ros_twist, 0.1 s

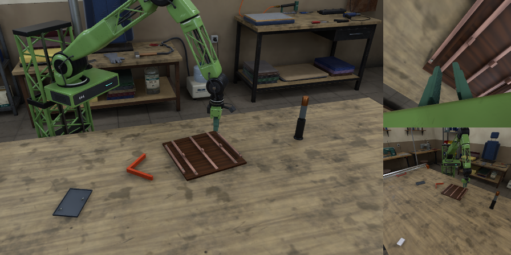R 864 157 68, 1 0 -100, 35 -94 0, 26. Base. Camera 1469 -1080 874, -45 74 -50, 86 51 -1

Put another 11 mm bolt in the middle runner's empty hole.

twist: {linear: {x: 0.000, y: 0.000, z: 0.000}, angular: {x: 0.00, y: 0.00, z: 0.00}}
gripper: {position: 0.026}
cmd_vel: {linear: {x: 0.001, y: -0.003}, angular: {z: -0.48}}
